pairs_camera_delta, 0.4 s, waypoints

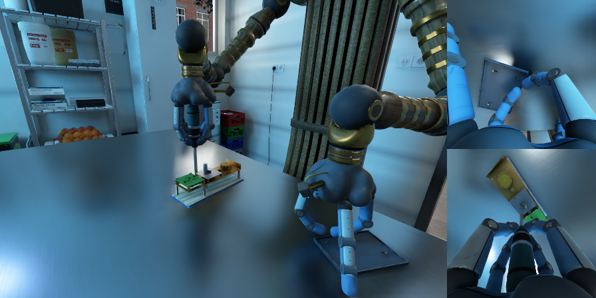R -90 -31 638, -1 95 31, -60 24 -76, 24, tips 0 -21 178, 21 -1 178, 1 23 178, -23 0 178. L 236 192 466, -2 95 32, -97 -9 23, 8, tips 0 14 163, 146 0 158, 0 -14 163, -146 0 157. Base. Camera 345, 1 -95 -32

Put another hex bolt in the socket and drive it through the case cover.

R: position x=+1 y=+6 z=+1 rotation rx=-0.1 ry=+0.4 rz=+0.1 grip=-15 thumb thumb_x=+3 thumb_y=+27 thumb_z=-18 index index_x=-41 index_y=+2 index_z=-31 middle middle_x=-2 middle_y=-39 middle_z=-29 ring ring_x=+37 ring_y=-1 ring_z=-27 | L: position x=+0 y=+0 z=+0 grip=+1 thumb thumb_x=+0 thumb_y=+0 thumb_z=+0 index index_x=+0 index_y=+0 index_z=+0 middle middle_x=+0 middle_y=+0 middle_z=+0 ring ring_x=+0 ring_y=+0 ring_z=+0 | base forward=+0 left=+0 turn_left=+0.0
